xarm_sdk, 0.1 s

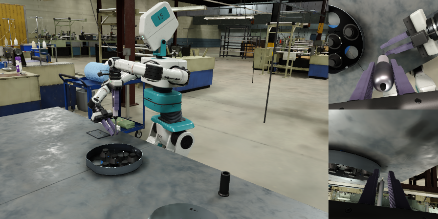R 417 84 836, -24 80 -55, -96 -29 0, 22. L 412 99 1000, 1 -1 -100, -10 -100 0, 36. Base. Camera 932 1531 1409, -49 -83 -27, -86 50 3
right.set_servo_cartesian([416.9, 84.5, 836.0, 179.9, 56.5, -73.3])
right.set_gripper_position(144)
left.set_servo_cartesian([411.6, 98.9, 999.5, 179.7, -0.5, -5.6])
left.set_gripper_position(237)
base.move(0.0, 0.0, 0.0)

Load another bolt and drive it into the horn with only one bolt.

right.set_servo_cartesian([417.8, 77.4, 836.0, 180.0, 56.3, -73.4])
left.set_servo_cartesian([411.7, 102.9, 1007.3, 179.7, -0.6, -5.6])
left.set_gripper_position(3)
base.move(-0.1, 0.1, 0.0)
